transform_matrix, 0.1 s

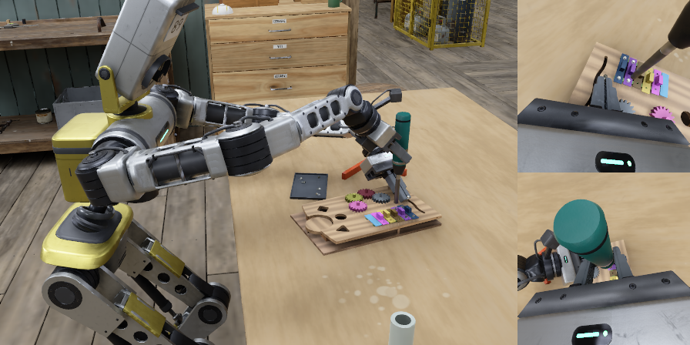R 658 15 179, 65 28 -71, 39 -92 0, 33. L 683 61 43, 45 -63 -63, -82 -57 0, 2. Base. Camera 447 -1137 691, -9 90 -43, 100 8 -4
right matrix: 0.650 0.395 0.649 0.658 0.278 -0.919 0.280 0.015 0.707 -0.001 -0.707 0.179; gripper: 0.033
left matrix: 0.360 -0.819 0.447 0.683 -0.521 -0.574 -0.632 0.061 0.774 -0.005 -0.633 0.043; gripper: 0.002
base: 0.000 0.000 0.000

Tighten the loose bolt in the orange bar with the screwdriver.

right matrix: 0.657 0.370 0.657 0.667 0.261 -0.929 0.262 -0.003 0.707 -0.001 -0.707 0.189; gripper: 0.001
left matrix: 0.364 -0.819 0.445 0.683 -0.524 -0.574 -0.629 0.061 0.770 -0.004 -0.638 0.041; gripper: 0.000
